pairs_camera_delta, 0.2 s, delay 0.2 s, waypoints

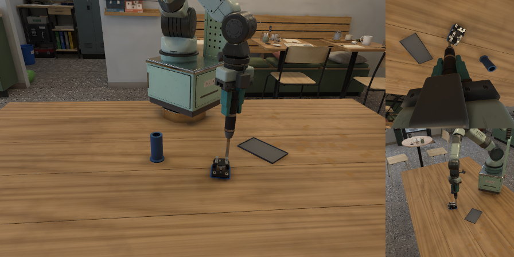R 110 -55 801, -3 89 46, -87 21 -45, 31. Camera 508, 3 -89 -45

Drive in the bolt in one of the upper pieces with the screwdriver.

position x=-1 y=+0 z=+0 rotation rx=+0.0 ry=+0.0 rz=+0.1 grip=-31
